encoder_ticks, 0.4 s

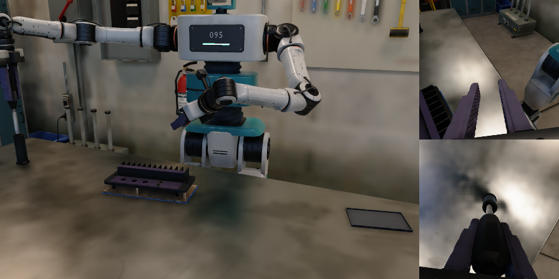R joints 102 76 -93 47 -94 98 56, 391 -701 259, 0 0 -100, -100 -9 0, 33. L joints 52 18 -55 81 -73 86 -63, 377 -65 196, -49 -70 -52, -86 49 15, 30. Torso joints 393. Base. Camera 1460 332 495, -92 -25 -29, -26 97 0
3213,2916,985,2587,980,3166,2683,33,2639,2257,1426,2975,1222,3028,1327,30,393,0,0,2048

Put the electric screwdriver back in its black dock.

3121,2934,973,2613,1032,3076,2695,0,2639,2257,1426,2976,1223,3029,1326,30,393,0,0,2048
